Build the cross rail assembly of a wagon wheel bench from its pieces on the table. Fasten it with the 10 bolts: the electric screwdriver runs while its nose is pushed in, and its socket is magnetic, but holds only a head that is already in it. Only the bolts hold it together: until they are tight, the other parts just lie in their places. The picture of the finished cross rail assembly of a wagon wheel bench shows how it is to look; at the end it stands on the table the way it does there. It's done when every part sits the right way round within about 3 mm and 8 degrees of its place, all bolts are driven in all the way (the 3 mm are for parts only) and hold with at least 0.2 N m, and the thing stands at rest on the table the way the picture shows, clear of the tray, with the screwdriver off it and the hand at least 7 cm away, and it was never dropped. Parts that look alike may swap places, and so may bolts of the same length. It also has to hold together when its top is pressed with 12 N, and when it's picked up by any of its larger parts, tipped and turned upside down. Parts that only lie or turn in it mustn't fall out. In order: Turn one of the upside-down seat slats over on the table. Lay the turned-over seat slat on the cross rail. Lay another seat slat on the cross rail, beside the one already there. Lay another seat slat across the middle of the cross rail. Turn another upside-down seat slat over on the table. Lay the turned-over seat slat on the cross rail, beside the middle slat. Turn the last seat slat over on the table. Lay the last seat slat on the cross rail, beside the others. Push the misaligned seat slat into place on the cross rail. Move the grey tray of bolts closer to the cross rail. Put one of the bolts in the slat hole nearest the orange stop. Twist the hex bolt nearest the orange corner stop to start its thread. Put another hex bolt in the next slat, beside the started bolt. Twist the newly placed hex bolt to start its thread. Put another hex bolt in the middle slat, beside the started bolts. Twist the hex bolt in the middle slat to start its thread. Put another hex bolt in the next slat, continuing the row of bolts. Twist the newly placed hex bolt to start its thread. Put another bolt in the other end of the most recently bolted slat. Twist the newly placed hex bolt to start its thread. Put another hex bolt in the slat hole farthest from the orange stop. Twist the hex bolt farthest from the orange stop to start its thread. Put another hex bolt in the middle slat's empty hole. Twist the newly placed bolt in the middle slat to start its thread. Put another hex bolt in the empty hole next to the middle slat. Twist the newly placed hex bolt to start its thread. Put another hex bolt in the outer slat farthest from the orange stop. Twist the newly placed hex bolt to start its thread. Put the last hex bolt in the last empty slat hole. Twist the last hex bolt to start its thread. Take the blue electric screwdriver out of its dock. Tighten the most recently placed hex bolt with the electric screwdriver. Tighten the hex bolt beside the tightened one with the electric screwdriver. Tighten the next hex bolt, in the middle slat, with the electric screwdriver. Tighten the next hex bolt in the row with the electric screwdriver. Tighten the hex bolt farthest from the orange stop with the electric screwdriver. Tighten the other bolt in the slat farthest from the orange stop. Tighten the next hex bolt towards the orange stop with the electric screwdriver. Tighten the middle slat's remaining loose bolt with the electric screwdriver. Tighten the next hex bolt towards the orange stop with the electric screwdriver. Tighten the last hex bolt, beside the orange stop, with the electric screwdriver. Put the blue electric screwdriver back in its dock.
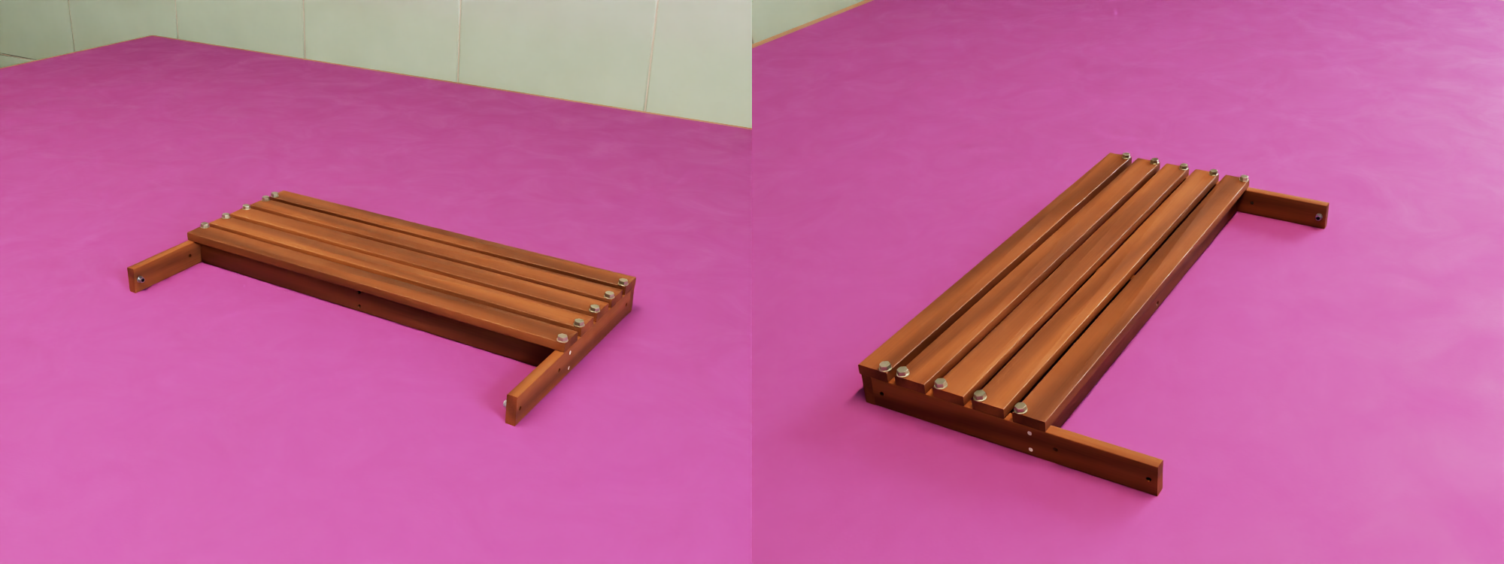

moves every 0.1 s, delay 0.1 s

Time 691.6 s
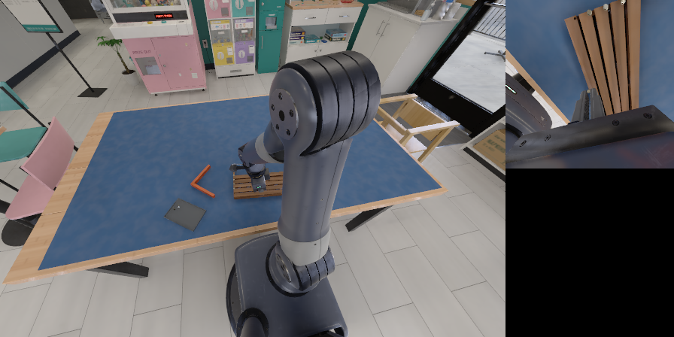C553 R515656342511599501489501599006e524529295

R544497522499499514500
R543496521499499514500
R544496521499499514500
R543496520499499514500
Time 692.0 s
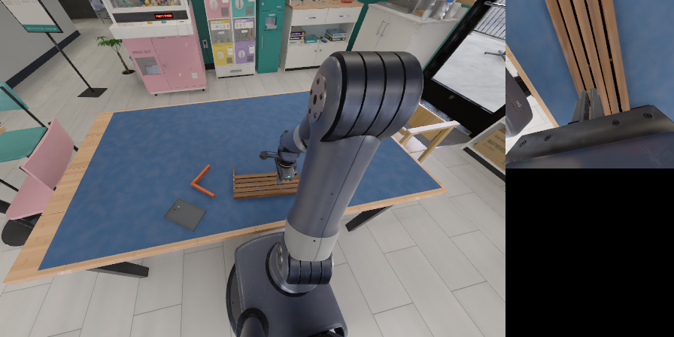C553 R534655351488599498487500599006e536530300

R545496521499499514500
R542500520499499510500
R539505517499500506500
R528510511
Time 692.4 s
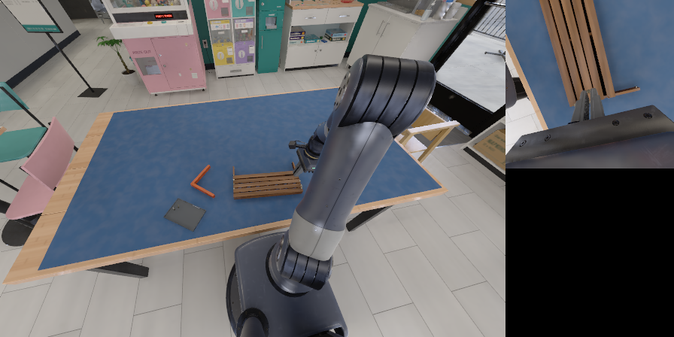C553 R552655360472596497487500599006e549535309

R513515505
R502513501
R500507500
R500501500501500500500
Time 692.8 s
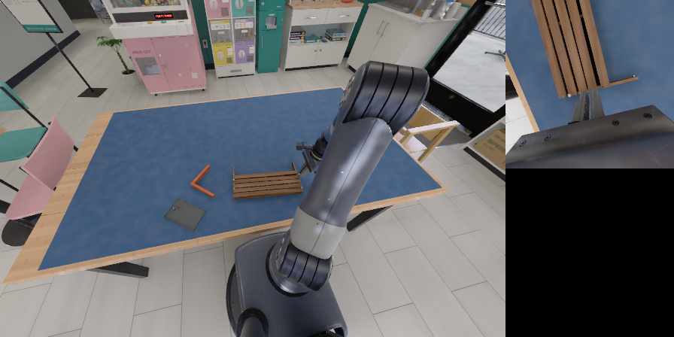C553 R556660361472596496487500599006e552538313

hold
hold
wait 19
R500500499
R500503499
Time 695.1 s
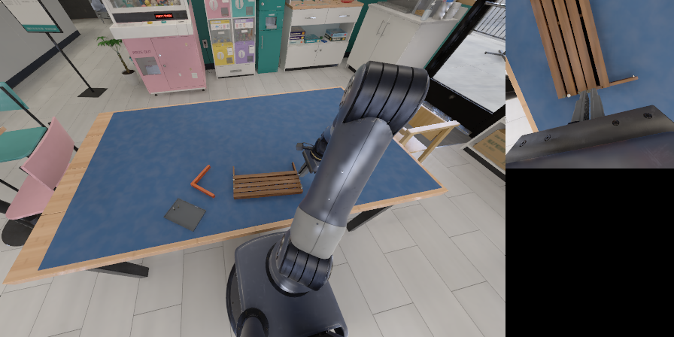C553 R556660361471596497487499599006e552538313

R500505499
R500505499
R500505499
R500504499
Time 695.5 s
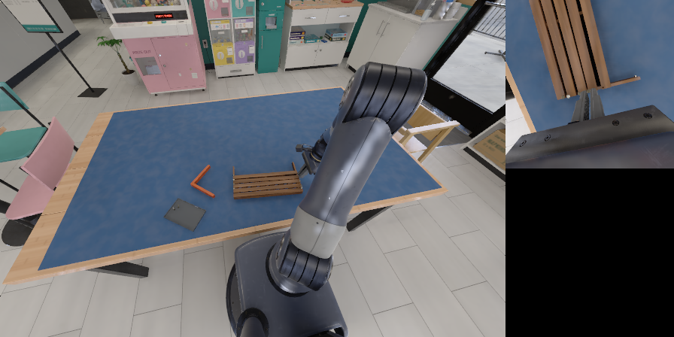C553 R556662361471596497487499599006e552539315

R500502500
R500501500
R500501500
R500501499500500501500
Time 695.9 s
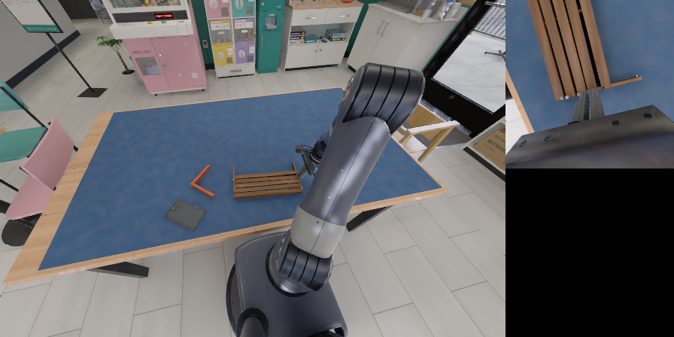C553 R556663361471596497487499599006e553540315

R500501500499500503500
R501501500499500505500
R501500499500500507500
R501500499500500508500
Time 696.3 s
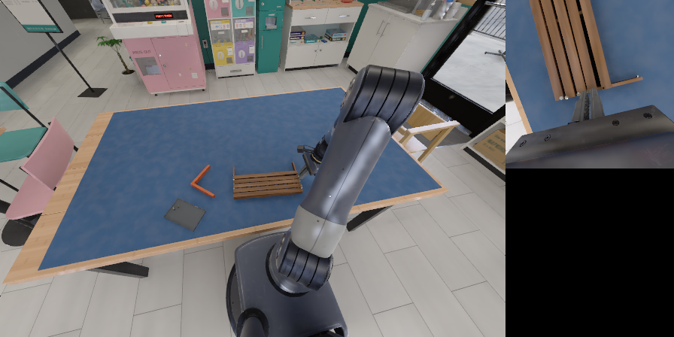C553 R556663361464593496487499599006e555541317

R501500500499500508500
R500501500499500508500
R500501500500500507500
R500501499500500505500
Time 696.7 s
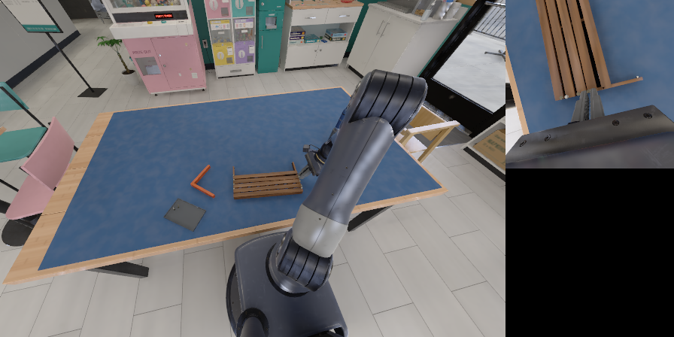C553 R556664361454589495487499599006e560544319

R500500500
R500500501
R499501501
R499502501
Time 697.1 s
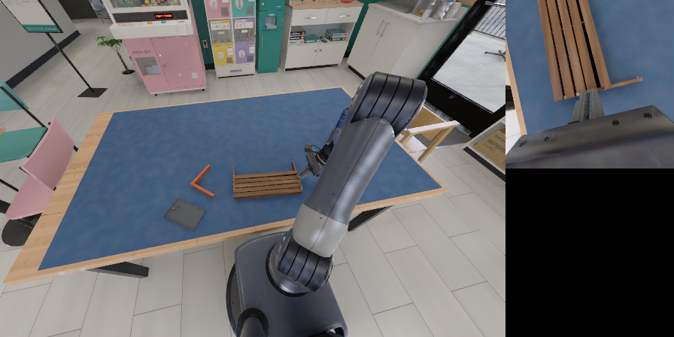C553 R556664361452588495487498599006e560545320

R500502500
R500502500
hold
R500501499
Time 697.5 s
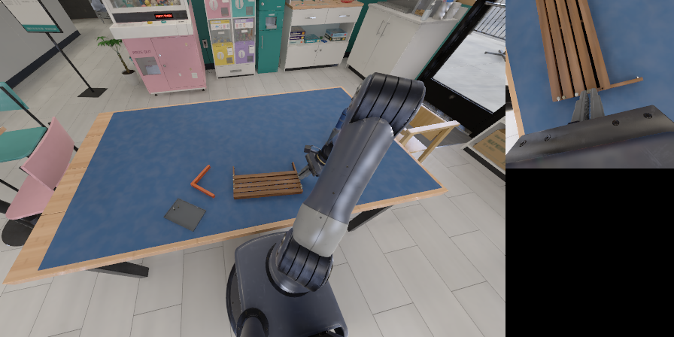C553 R556665362452588495487498599006e561545320

R500501499
R500501499
hold
R500501499
hold
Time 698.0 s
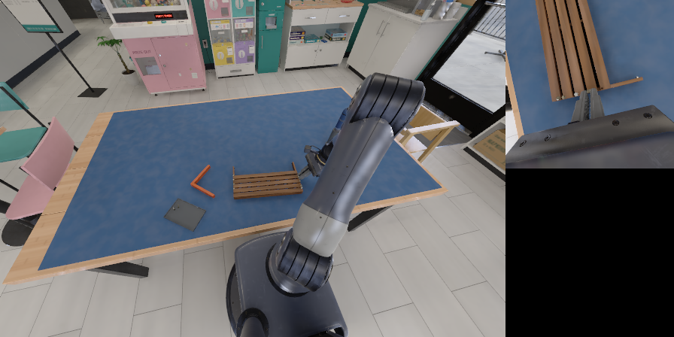C553 R556665362452588495487498599006e561546320

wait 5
R500501499499500500505
hold
hold
hold
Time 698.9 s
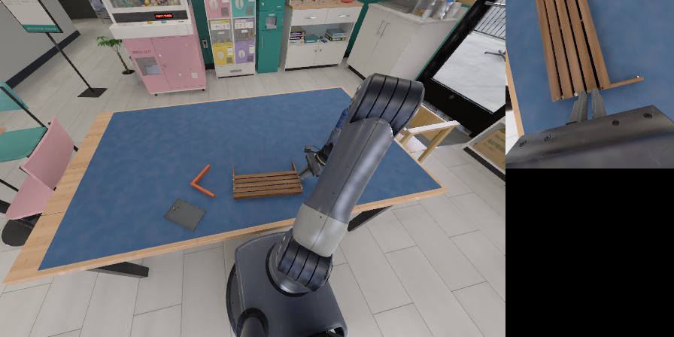C553 R556666362452587495487499599011e561546321

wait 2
R500498499
R500496499501500498500
R499494500501500495500
R499494500501500490500
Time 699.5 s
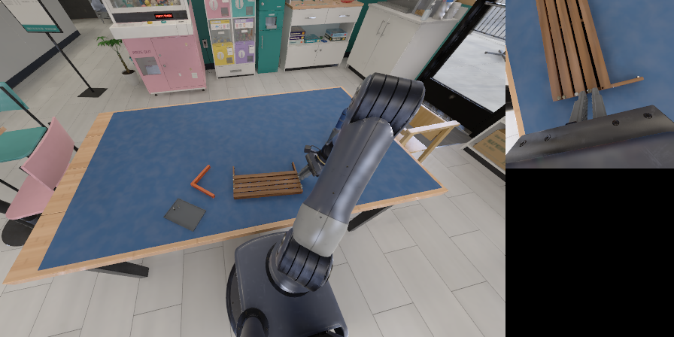C553 R556665361454589495487499599011e559544319

R499496499501500484500
R498497499502500482500
R497497500502500481500
R498496499502500480500
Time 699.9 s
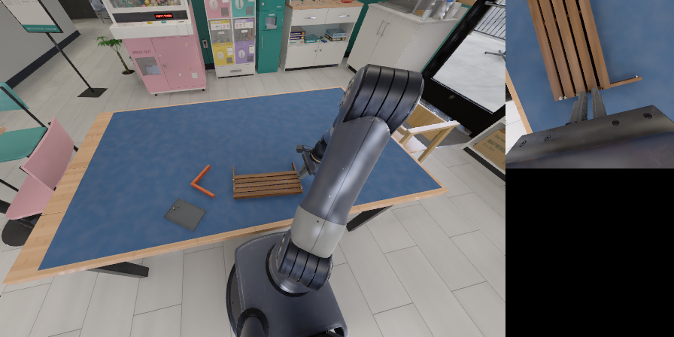C553 R556663361476597497487499599011e550538314

R499496499502499481500
R500497500502492487500
R500499500501484494500
R500501499500473498500
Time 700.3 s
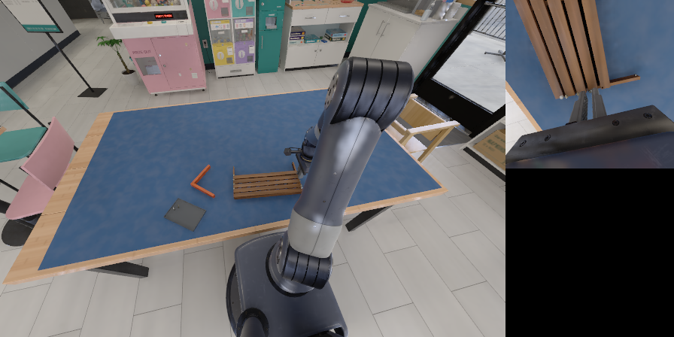C553 R555662361499600500479500598011e544536312

R500502499500463499500
R500502499500460500500
R500501499500461500500
R500500499500466500500
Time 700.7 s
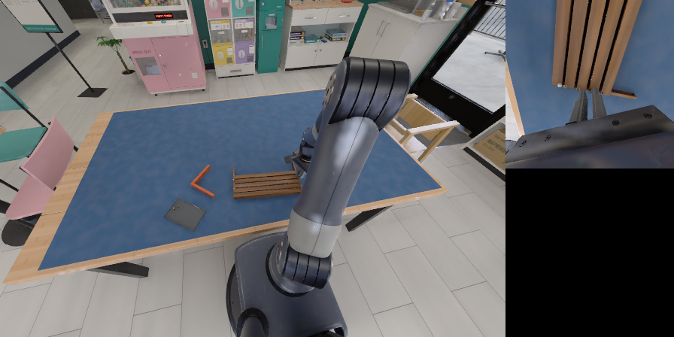C553 R555663361500600499431500572011e544536312

R500500500500474500500
R500500500500485500500
hold
hold
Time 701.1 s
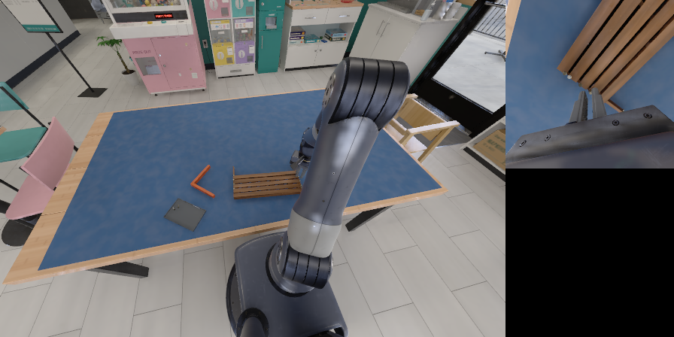C553 R555663361500600499411500546011e544536313

hold
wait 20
R500501500
R500503501498499500500
R499504501497499500500
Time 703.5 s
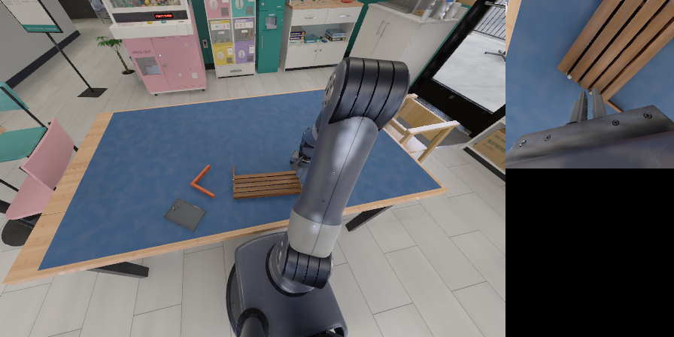C553 R555663361500600499412501547011e544537314

R499504500498500500500
R500502499
hold
R500500499499500500496
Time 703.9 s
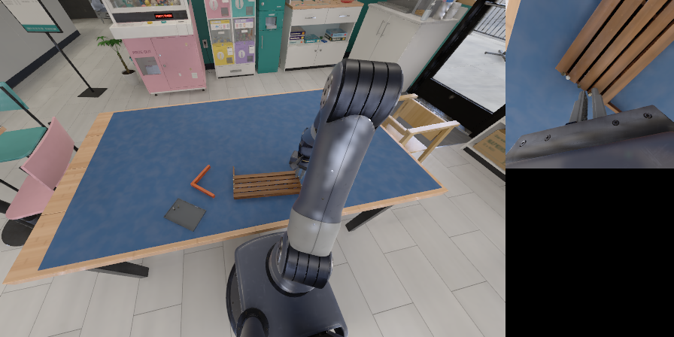C553 R555665362500600496411502546011e544538315

hold
R500499500500500500500
R500499500501500500497
hold
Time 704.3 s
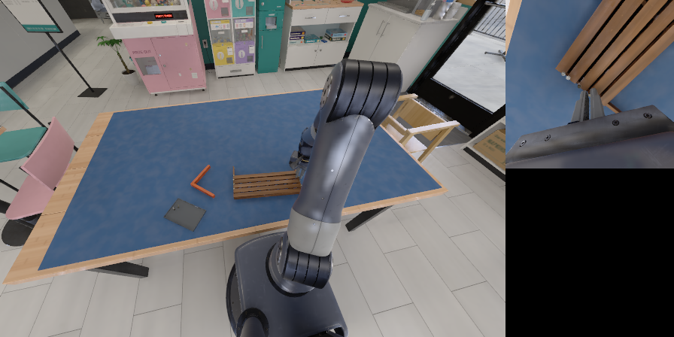C553 R555665362500600496411502546006e544538315

hold
hold
R501501499501500500500
R501501499503500500500
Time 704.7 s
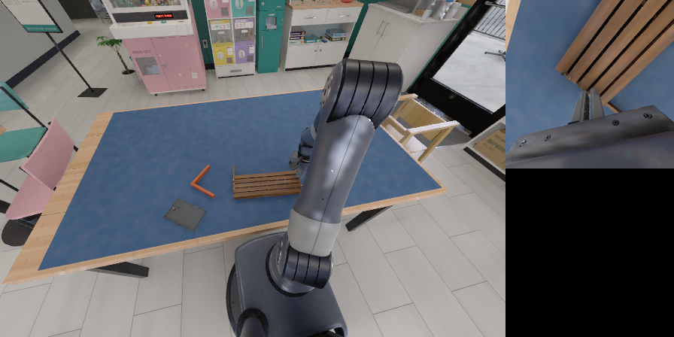C553 R555665362500600496411502546006e544538315

R500501500503509500500
R500501500502521500500
R500501500501534500500
R500501500500546500500
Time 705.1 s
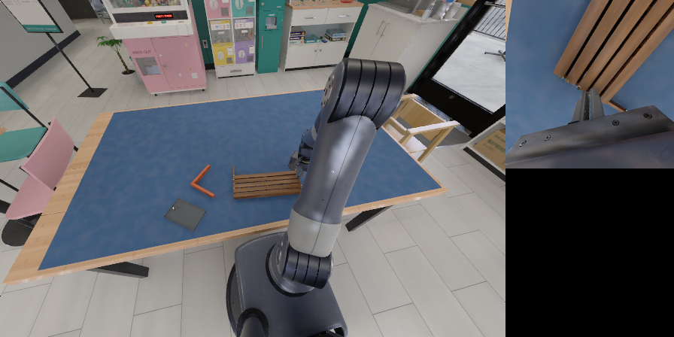C553 R555665361500600500423500564006e544537314

R500501499500553500500
R500501499500554500500
R501501499500555501500
R501501499500555501500
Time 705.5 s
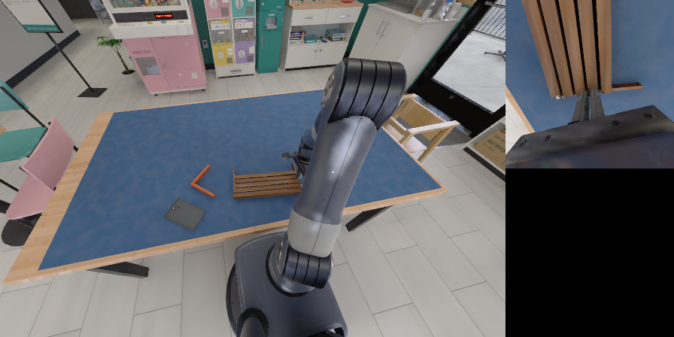C553 R555665361500600500491500600006e544537314

R502501499499554500500
R502501499499554500500
R501501499500554500500
R500501499500554500500
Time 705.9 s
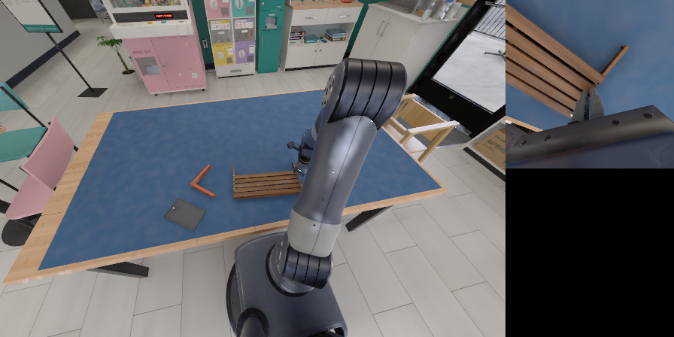C553 R555665361500600500567500574006e544537314

R500501499499554500500
R500501499499555500500
R500501499500553500500
R500501499500553500500
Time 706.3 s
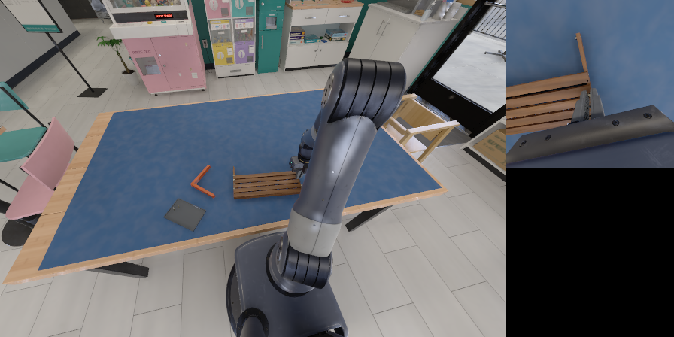C553 R555665362500600500600500501006e544537314

R500501499500554501500
R500501499500554501500
R500501499500555501500
R500501499500553500500
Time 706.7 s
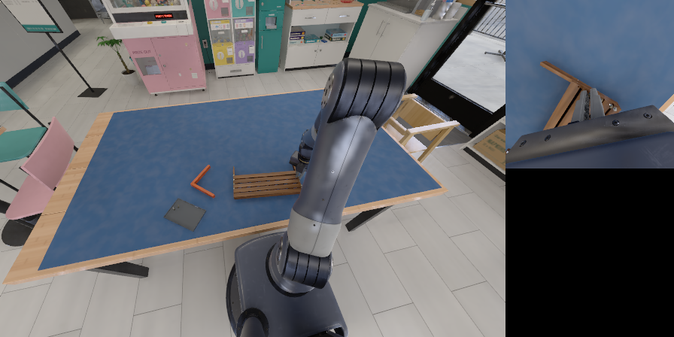C553 R555665362500600500569500428006e544537314

R500501499500554500500
R500501499500553501500
R500502499500553501500
R500502499500555501500
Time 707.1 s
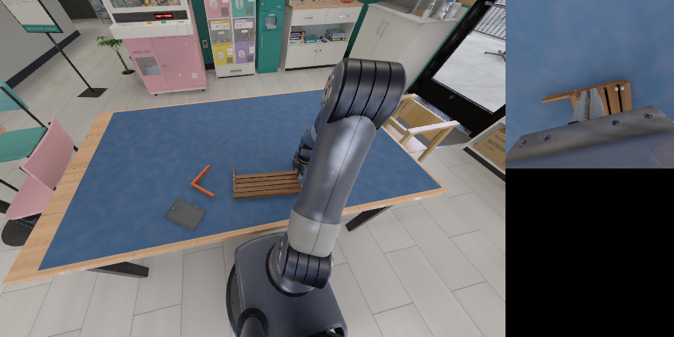C553 R555665361500600500494500400006e544537314

R499502499500554500500
R499502499500554500500
R499502499500554501500
R500502499500553501500
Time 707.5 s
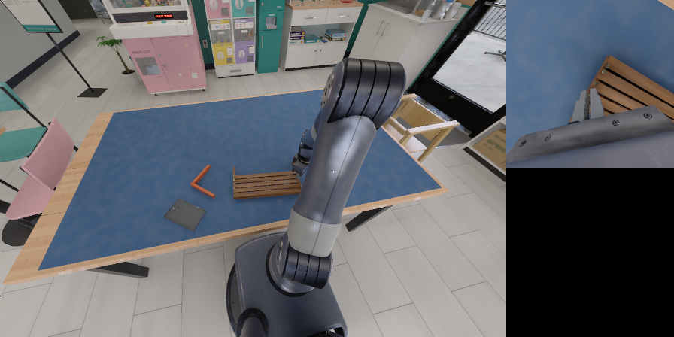C553 R555665361501600500423500437006e544537314

R500502499500546501500
R500501500500537501500
R500501500500524500500
R500500500500509500500
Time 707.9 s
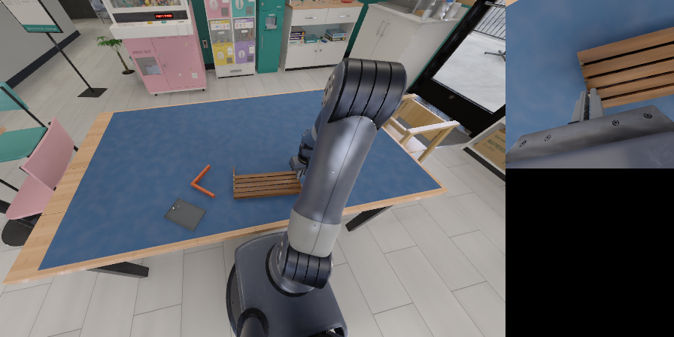C553 R555665361500600499400500495006e544537314

R500500500500502500500
hold
hold
hold
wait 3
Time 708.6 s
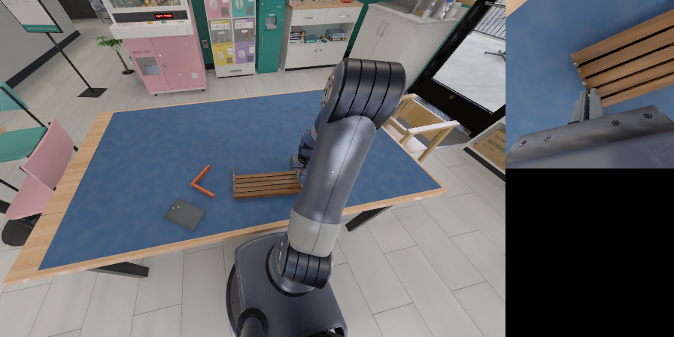C553 R555665361500600499400500499006e544537314

hold
hold
hold
R500500500500500500505
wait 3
R500500499500496500500
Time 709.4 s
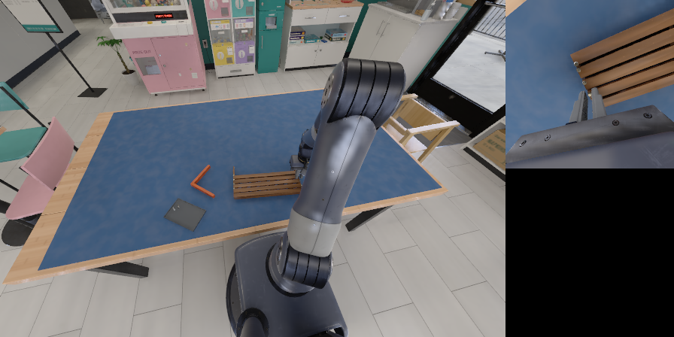C553 R555665361500600499400500499011e544537314

R500499499500485500500
R500499499500473500500
R500499500500459500500
R500500500500449500500
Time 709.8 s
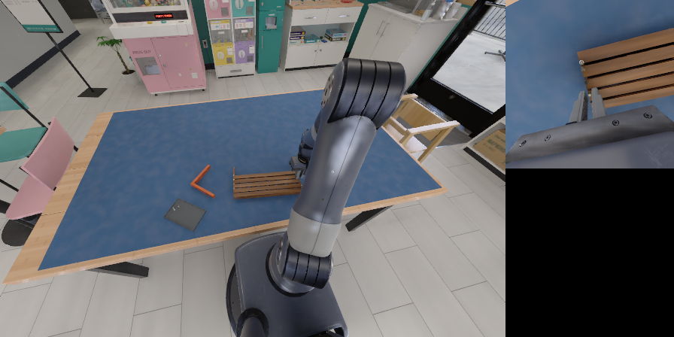C553 R555665361500600499405500469011e544537314

R500500499500447500500
R500500499500446500500
R500499500500446500500
R500499500500446500500
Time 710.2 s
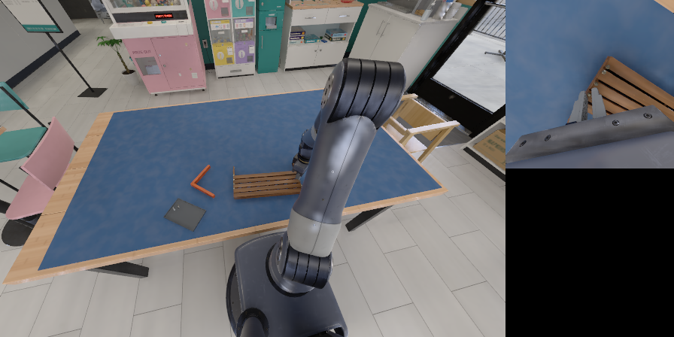C553 R555665361500600499457499410011e544537314

R501500500500446500500
R501500499500446500500
R500500499500446500500
R500499499500445500500
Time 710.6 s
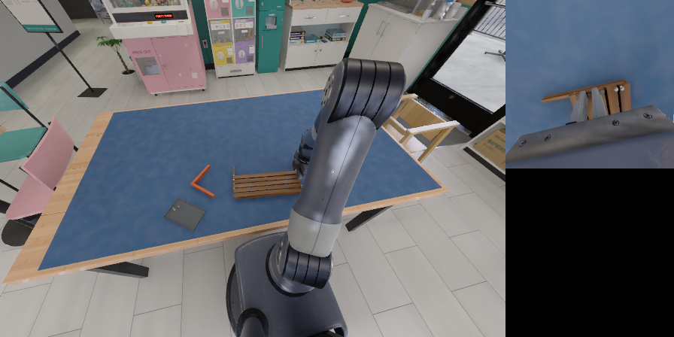C553 R555665361500600499538499407011e544537314

R500500500500447500500
R500500500500446500500
R500500500500445500500
R500499499500446500500
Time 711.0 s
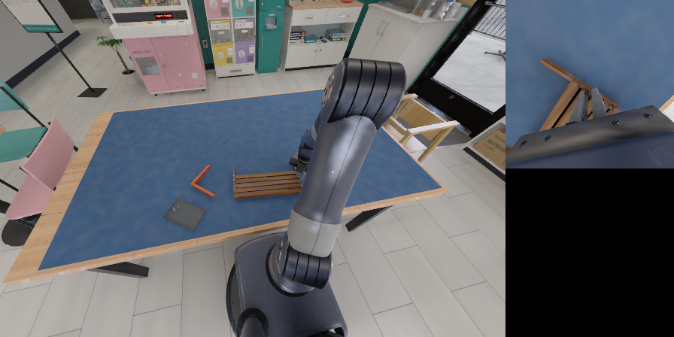C553 R555665361500600499594500465011e544537314

R500499499500446500500
R500500499500446499500
R500500500501446499500
R500500500500449500500
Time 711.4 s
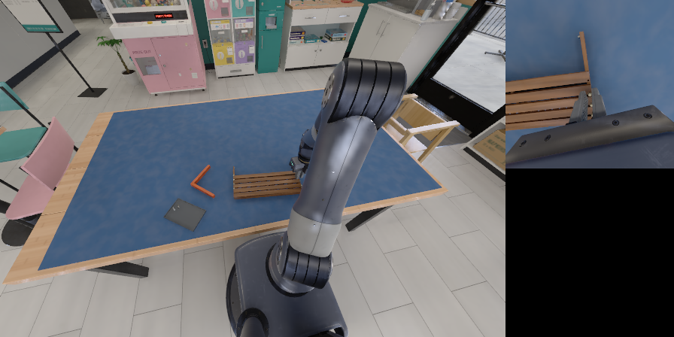C553 R555665361500600500589500545011e544537314

R501499499500457500500
R500499499500469500500
R500499500500483500500
R500500500
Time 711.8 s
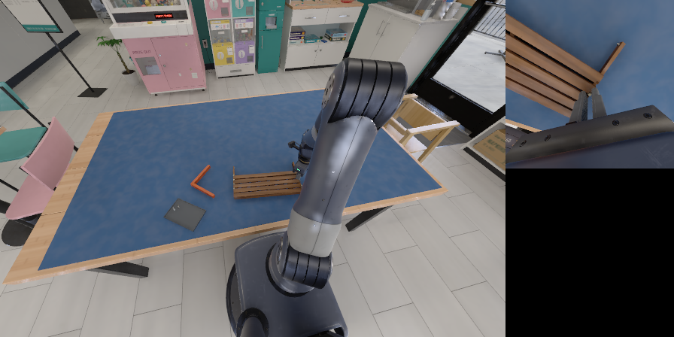C553 R555665361500600500551500586011e544537314

hold
R500500499500501500496
hold
R500500500500500500497
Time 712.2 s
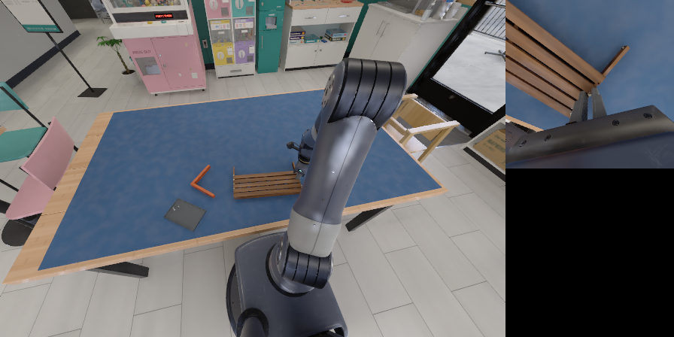C553 R555665361500600500549500587007e544537314

hold
R500500500500500500497
R500501500
R500501500500504500500
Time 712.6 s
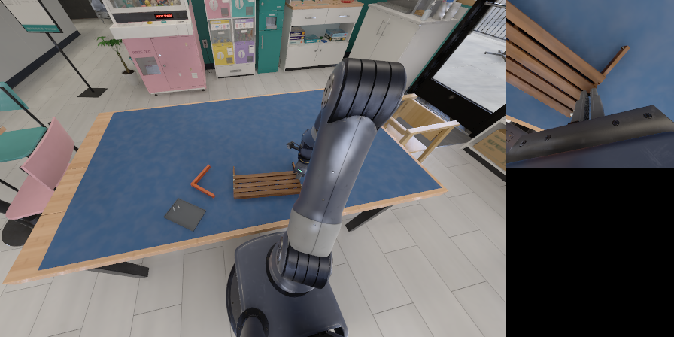C553 R555665361500600499549501587006e544537314

R500501500500514500500
R500501500501527500500
R500501500501541500500
R501501500500550500500
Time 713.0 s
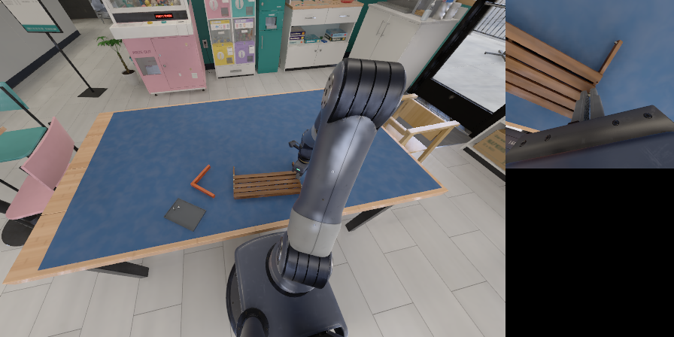C553 R555665361500600500573500569006e544537314

R501501500500554501500
R501501500500554501500
R501501499500554500500
R501501499500555500500
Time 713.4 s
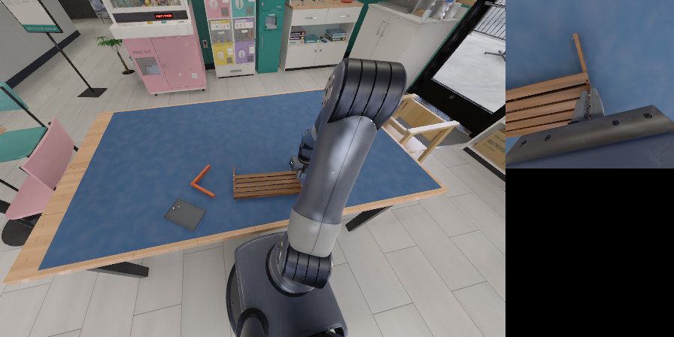C553 R555665361500600500600500496006e544537314

R500501499500554500500
R500501499500554500500
R501501499500553500500
R501501499500553500500
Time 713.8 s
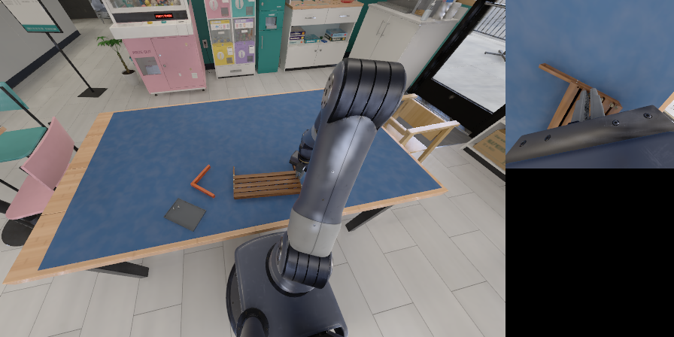C553 R555665361500600500565500424006e544537314

R501501499500555500500
R500501499500554500500
R500501499500554501500
R500501499500551501500
